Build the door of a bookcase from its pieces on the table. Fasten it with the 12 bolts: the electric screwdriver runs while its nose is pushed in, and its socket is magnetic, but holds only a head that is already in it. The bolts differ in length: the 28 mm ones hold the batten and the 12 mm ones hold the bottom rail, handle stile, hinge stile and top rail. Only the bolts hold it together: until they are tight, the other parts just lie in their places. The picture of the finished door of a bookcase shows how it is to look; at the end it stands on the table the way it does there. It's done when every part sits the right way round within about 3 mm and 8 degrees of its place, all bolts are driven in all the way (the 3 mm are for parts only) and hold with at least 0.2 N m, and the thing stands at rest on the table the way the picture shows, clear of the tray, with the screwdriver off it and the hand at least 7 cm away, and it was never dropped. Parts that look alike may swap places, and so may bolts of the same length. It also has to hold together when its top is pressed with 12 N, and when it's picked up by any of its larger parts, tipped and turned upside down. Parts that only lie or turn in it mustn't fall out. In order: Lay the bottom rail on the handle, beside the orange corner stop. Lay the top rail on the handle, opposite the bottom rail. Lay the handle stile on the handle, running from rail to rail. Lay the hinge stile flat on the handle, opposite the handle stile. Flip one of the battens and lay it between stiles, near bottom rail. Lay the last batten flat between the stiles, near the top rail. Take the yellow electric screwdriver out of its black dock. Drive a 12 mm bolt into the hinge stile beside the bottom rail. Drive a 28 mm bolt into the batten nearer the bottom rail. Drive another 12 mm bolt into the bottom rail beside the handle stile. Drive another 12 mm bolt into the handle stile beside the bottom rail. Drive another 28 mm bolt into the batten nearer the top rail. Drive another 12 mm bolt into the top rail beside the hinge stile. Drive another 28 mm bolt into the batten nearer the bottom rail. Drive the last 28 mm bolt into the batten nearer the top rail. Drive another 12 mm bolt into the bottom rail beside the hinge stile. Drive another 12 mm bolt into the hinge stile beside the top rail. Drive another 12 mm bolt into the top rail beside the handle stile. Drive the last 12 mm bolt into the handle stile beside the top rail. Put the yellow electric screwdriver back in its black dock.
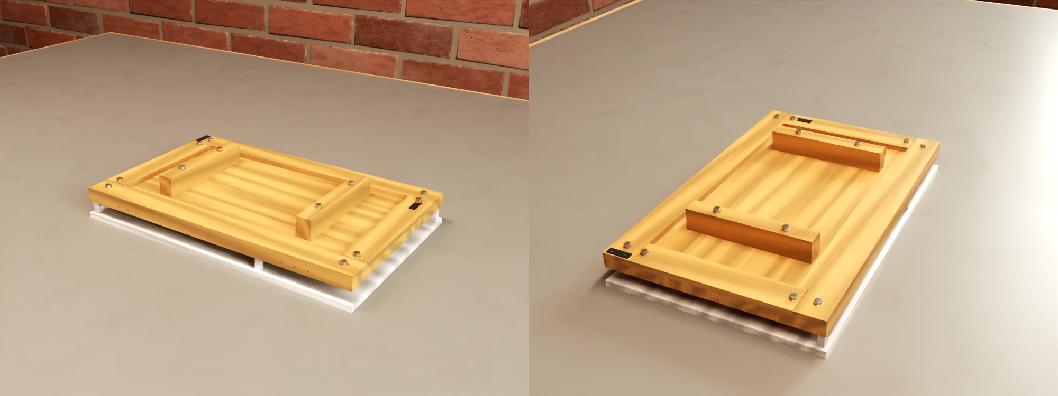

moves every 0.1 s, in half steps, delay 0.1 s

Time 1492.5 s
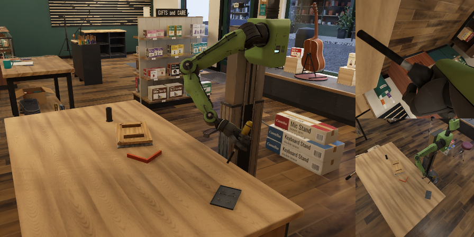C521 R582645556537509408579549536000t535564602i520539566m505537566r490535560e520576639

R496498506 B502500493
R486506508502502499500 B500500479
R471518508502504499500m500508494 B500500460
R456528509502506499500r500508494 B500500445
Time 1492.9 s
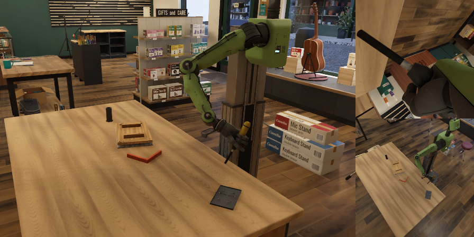C521 R576646558533509406581549533000t535564602i520539566m506537566r490535560e520576640

R451530512502506499500 B500500435
R459524515504506498500 B500500431
R473514513 B500500432
R492504506m499508494 B500500439
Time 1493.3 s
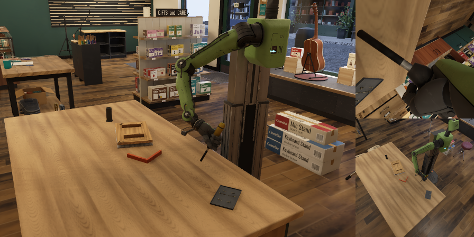C521 R545652573512510401587547515000t535564602i520539566m506537566r491535560e516578661

R510494494501500502500 B500500452
R527484482501498502500 B500500468
R540472475499496503500
R545468473499494503500
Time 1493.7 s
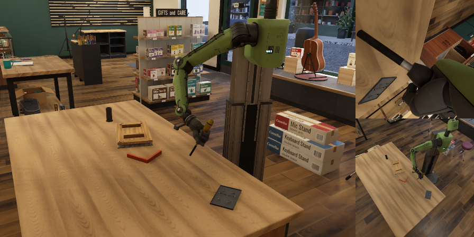C521 R534650582500509400588548504000t535564602i520539566m505537566r491535560e514578676

R540470477r499508494
R525480488502496499500
R512488497
R504496500m500508495
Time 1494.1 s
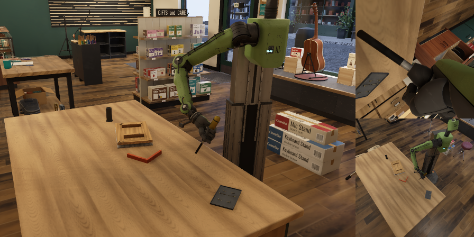C521 R542645577503509400587549507000t535564602i520539566m505537566r491535560e512576675

hold
hold
R500498500
hold
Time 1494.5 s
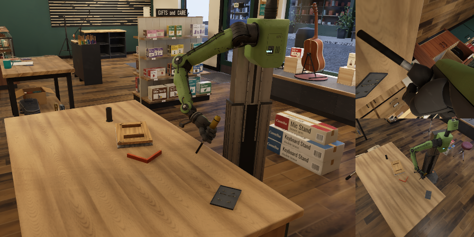C521 R542645577504509400587548507000t535564602i520539566m505537567r491535560e512576675

hold
hold
hold
R505492485497502497500
R507484465493506494500
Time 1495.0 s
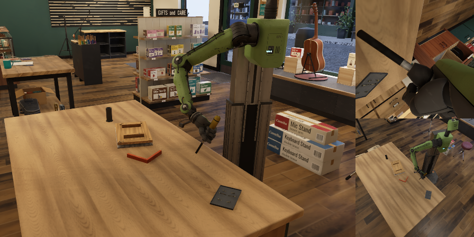C521 R542645577504508400587548507000t535564602i520539566m505537567r491535560e512576674

R509478442489514489500m500508494
R506476426485518485500
R504480416482522482500
R504486414483526479500
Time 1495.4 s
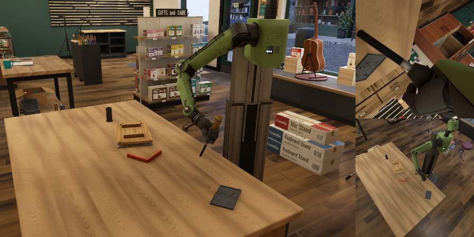C521 R543640564494498400591540494000t535564602i520539566m505537566r491535560e516583672

R505494412486528477500
R506502409488528477500
R506510404490528476500
R507518400492528475500
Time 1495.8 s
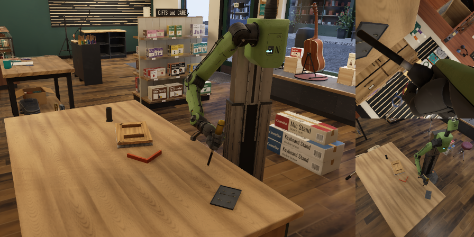C521 R543639546473490404593523472000t535564602i520539566m505537566r491535560e530599664

R509524395495528478500
R509528395500526478500
R512534404505522481500
R513540417508520484500
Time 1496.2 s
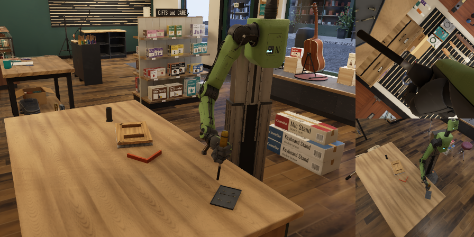C521 R543645525454492411588507454000t535564602i520539566m505537566r491535560e547610646

R515538437512516487500
R517530456511510489500
R512518478508506493500
R508506493
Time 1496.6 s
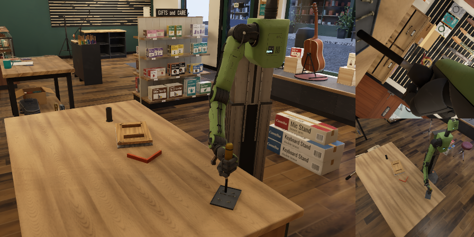C521 R546653513446502416584503446000t535564602i520539566m505537566r491535560e559610629

R503500501
hold
hold
hold
hold
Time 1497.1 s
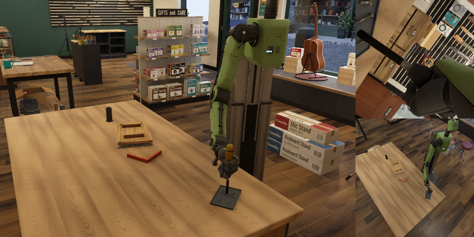C521 R547653512445503416584503445000t535564602i520539566m505537566r491535560e560610627

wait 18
Rm500508495
hold
hold
hold
hold
hold
hold
hold
hold
hold
hold
hold
hold
hold
hold
hold
Rm500508494
hold
hold
hold
hold
hold
hold
hold
hold
hold
hold
hold
Rr499508494
hold
hold
Rm499508495
hold
hold
hold
hold
hold
Rm500508494
hold
hold
hold
hold
hold
hold
hold
hold
Rm501508495
hold
hold
hold
hold
hold
Rm499508494
hold
hold
hold
hold
hold
hold
hold
hold
hold
hold
hold
hold
hold
hold
hold
hold
Rm500508494
hold
hold
hold
hold
hold
hold
Rr500508493
hold
Ri500509492
